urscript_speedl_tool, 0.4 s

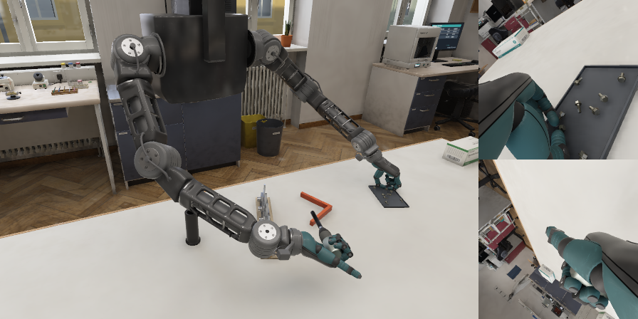R 289 505 559, 86 -50 8, 51 86 -10, 0, tips 65 95 80, 21 34 68, 4 31 61, -11 33 67. L 615 684 1054, 12 99 -8, -84 14 53, 0, tips 17 -35 106, 18 -58 107, 6 -43 74, -10 -40 66. Base. Camera 685, 1 46 89, 100 -1 0

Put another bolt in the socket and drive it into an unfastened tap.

speedl(in_tool([0.000, 0.000, 0.000, 0.00, 0.00, 0.00]), a=5) # right
rq_move(255) # right
set_thumb([0.000, 0.000, 0.000]) # right
set_index([0.000, 0.000, 0.000]) # right
set_middle([0.000, 0.000, 0.000]) # right
set_ring([0.000, 0.000, 0.000]) # right
speedl(in_tool([-0.002, 0.001, 0.007, 0.00, 0.00, 0.00]), a=5) # left
rq_move(255) # left
set_thumb([0.002, -0.006, -0.001]) # left
set_index([0.002, 0.003, 0.002]) # left
set_middle([0.000, 0.000, 0.000]) # left
set_ring([0.000, 0.000, 0.000]) # left
set_base([0.000, 0.000, 0.000])
